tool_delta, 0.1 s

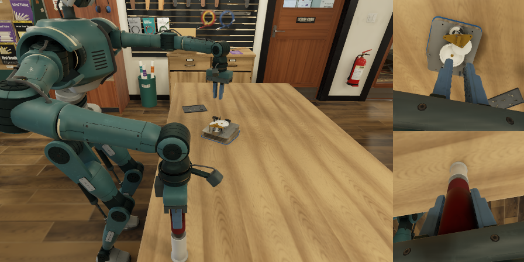R -40 443 364, 0 100 0, 5 0 -100, 36. L 104 380 986, 0 100 0, -86 0 51, 18. Base. Camera 605, 1 50 87, 100 -1 0

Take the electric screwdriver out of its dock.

R500500498500500500465 L501502502500500503492 B500500500
